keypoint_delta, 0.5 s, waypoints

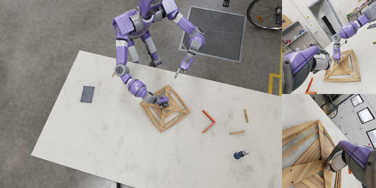R 131 1659 614, 25 89 -37, 84 -1 55, 1, tips 15 35 125, 16 57 126, 7 44 67, -10 41 59. L 245 1457 805, -13 97 -23, 49 26 83, 0, tips 32 -78 95, 29 -110 122, 6 -40 64, -10 -38 59. Base. Camera 1689, -3 92 40, 100 3 0

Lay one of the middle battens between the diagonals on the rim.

R500499499490500496510500509t500493500i499509500m500501504r500499505 L499500499502500502502500502t500500501i501501499m500500500r500500500 B500500500
